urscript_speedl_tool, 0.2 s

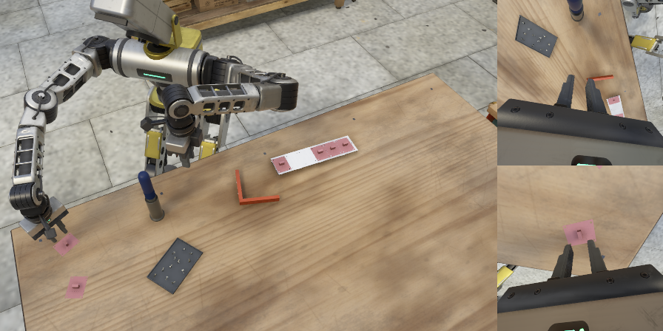R -556 1055 538, 0 100 1, -62 1 -78, 27. L -157 829 644, 0 100 0, 25 0 97, 22. Base. Camera 1876, 0 80 60, 100 0 0

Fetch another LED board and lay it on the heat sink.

speedl(in_tool([0.003, 0.000, 0.016, -0.02, 0.02, 0.03]), a=5) # right
rq_move(187) # right
speedl(in_tool([0.000, 0.000, 0.000, 0.00, 0.00, 0.00]), a=5) # left
rq_move(205) # left
set_base([0.000, 0.000, 0.00])
